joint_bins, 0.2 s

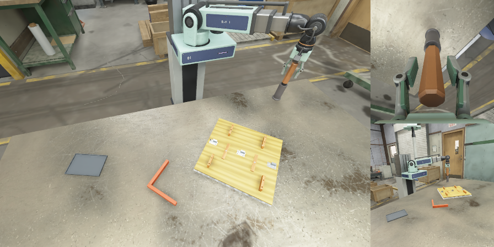R joints -43 96 45 45 0 -96 -86, 452 375 166, 1 -1 -100, -77 -63 0, 50. Torso joints 605. Base. Camera 1029 -334 670, -61 16 -77, 26 96 -1

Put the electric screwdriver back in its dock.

128 128 128 128 128 128 128 143 128 128 128 128
